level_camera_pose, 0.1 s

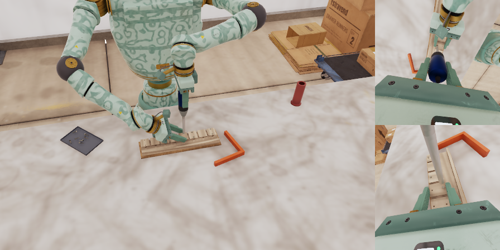R -21 920 912, 79 59 19, 23 0 -97, 40. L -12 730 899, 0 100 0, -23 0 97, 37. Base. Camera 1711, 0 69 73, 100 0 0
R495730478579559519523500403040 L497683475500600500477500597037 B500500500

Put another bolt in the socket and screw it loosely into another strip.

R495730478579559519523500403053 L497681475500600500477500597027
